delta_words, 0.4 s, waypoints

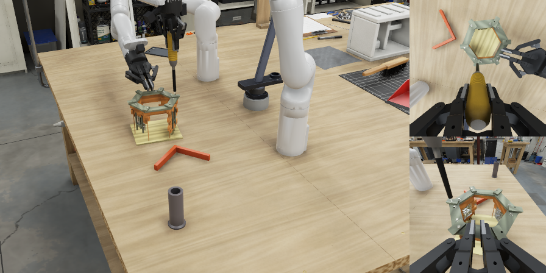R -202 676 1496, 41 42 -81, -89 0 -45, 8. L -107 502 1444, 1 100 0, -66 1 75, 30. Camera 827, 0 51 86, 100 0 0

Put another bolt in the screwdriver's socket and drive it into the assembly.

R right 0 open 1 L right 1 up 10 away 1 tipaway 0 close 30
